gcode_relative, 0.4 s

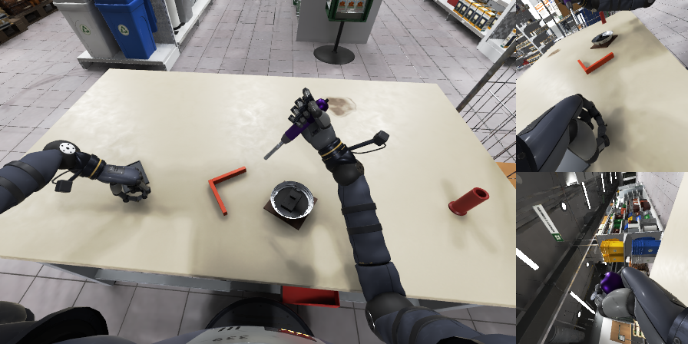R 553 -54 1077, -8 70 71, 99 15 -4, 0, tips 34 60 105, 20 36 72, 5 35 71, -9 32 64, -22 31 61. L 439 399 767, -21 -8 -97, -38 93 1, 0, tips 18 -41 106, 19 -54 107, 7 -44 65, -10 -42 57, -22 -41 52. Base. Camera 125 5 1359, 60 4 -80, 7 -100 0

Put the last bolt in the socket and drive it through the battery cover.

T2 G91 G1 X-2.7 Y-2.1 Z5.7 A0.0 B0.5 C0.5 S0.5
